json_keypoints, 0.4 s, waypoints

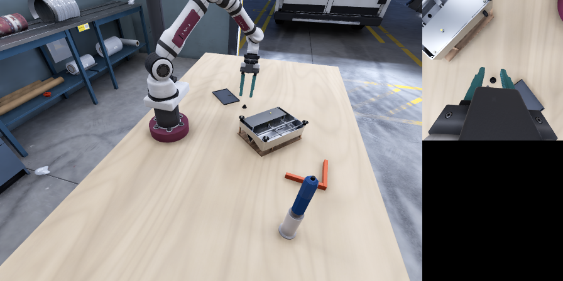R 288 244 99, 1 -32 -95, -100 2 -2, 36. Camera 400 -648 591, -23 71 -66, 95 30 0
{"arm": {"points": [287.1, 282.6, 213.0, 316.0, 243.1, 99.9, 259.9, 244.4, 99.0]}}

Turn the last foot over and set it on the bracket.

{"arm": {"points": [281.1, 376.7, 175.6, 309.7, 291.4, 91.4, 253.6, 291.1, 91.4]}}
